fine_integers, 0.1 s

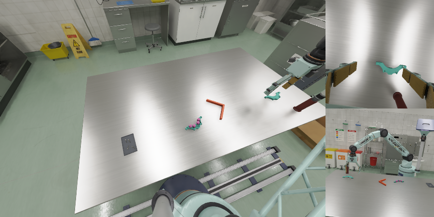R 984 -52 82, 1 0 -100, 84 -53 1, 166. Base. Head 38 56. Camera 36 254 666, 44 35 -83, 62 -79 0
98361,-5248,8224,27438,15107,158,16566,0,0,0,6657,9739

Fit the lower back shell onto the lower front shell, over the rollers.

98340,-5197,8210,27466,15128,110,16566,3559,-2265,31,6657,9740
